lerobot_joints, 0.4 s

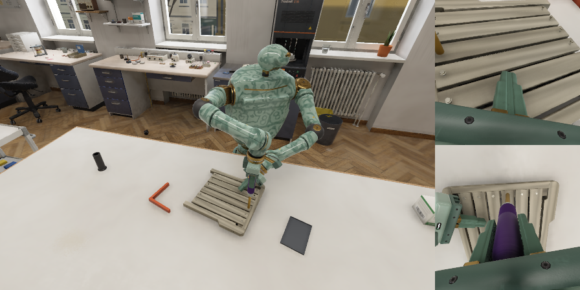R joints 116 34 -107 75 -108 101 -52, 605 -236 197, 1 0 -100, 86 -52 1, 30. L joints 77 -3 -99 73 54 -25 -148, 497 -238 42, 26 -79 -56, -95 -32 0, 0. Torso joints 249. Base. Camera 1166 -516 823, -79 18 -58, 22 97 0
{"right_j1.pos": 115.8, "right_j2.pos": 33.8, "right_j3.pos": -107.4, "right_j4.pos": 74.7, "right_j5.pos": -107.8, "right_j6.pos": 101.1, "right_j7.pos": -51.7, "right_grip.pos": 27, "left_j1.pos": 77.3, "left_j2.pos": -3.3, "left_j3.pos": -99.1, "left_j4.pos": 72.9, "left_j5.pos": 53.6, "left_j6.pos": -25.4, "left_j7.pos": -148.3, "left_grip.pos": 0, "t1.pos": 249.4, "forward.pos": 0.0, "left.pos": 0.0, "turn_left.pos": 0.0}

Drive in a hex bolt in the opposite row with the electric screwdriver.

{"right_j1.pos": 116.0, "right_j2.pos": 33.9, "right_j3.pos": -107.2, "right_j4.pos": 74.4, "right_j5.pos": -107.4, "right_j6.pos": 101.4, "right_j7.pos": -52.2, "right_grip.pos": 18, "left_j1.pos": 77.4, "left_j2.pos": -3.7, "left_j3.pos": -99.8, "left_j4.pos": 72.1, "left_j5.pos": 54.5, "left_j6.pos": -25.4, "left_j7.pos": -148.7, "left_grip.pos": 0, "t1.pos": 248.7, "forward.pos": 0.1, "left.pos": 0.2, "turn_left.pos": 0.0}
